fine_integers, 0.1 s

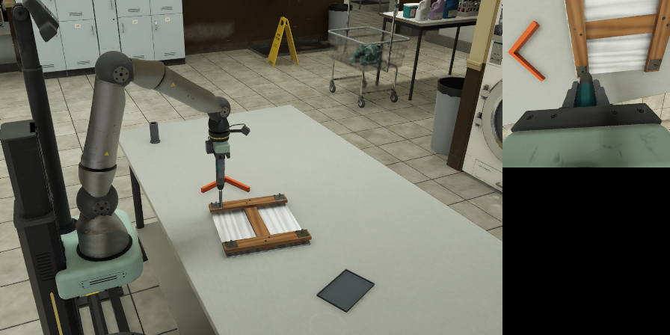R 445 80 168, 0 0 -100, -14 -99 0, 27. Base. Camera -22 -1293 919, 35 82 -45, 92 -39 0
44477,8006,16753,31293,-2244,22,2697,0,0,0

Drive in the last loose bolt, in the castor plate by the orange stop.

44477,8010,16287,31299,-2262,55,1702,0,0,0
